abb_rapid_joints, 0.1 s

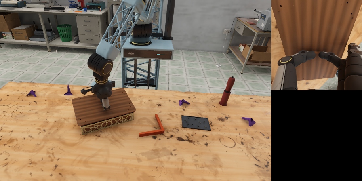R joints -15 44 -36 110 21 47 119, 599 -167 91, -24 -9 -97, -85 -47 25, 9, tips 0 -16 158, 30 108 170, 0 16 161, -30 108 170. Torso joints 480. Camera 1359 60 702, -83 -6 -56, -8 100 2
MoveAbsJ [-14.7,43.9,-36.3,110.2,21.4,46.7,118.7], vmax, fine, tool0;
g_MoveTo 8.6;
Set_thumb [0.0,-16.1,158.3];
Set_index [30.3,107.8,170.5];
Set_middle [0.0,15.7,161.0];
Set_ring [-30.3,107.8,170.4];
Set_torso [479.6];

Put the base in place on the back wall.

MoveAbsJ [-13.7,44.6,-35.6,109.9,22.1,46.8,118.0], vmax, fine, tool0;
g_MoveTo 0.0;
Set_thumb [0.0,-2.8,149.1];
Set_index [30.3,108.0,170.6];
Set_middle [0.0,-5.3,147.1];
Set_ring [-30.3,108.0,170.6];
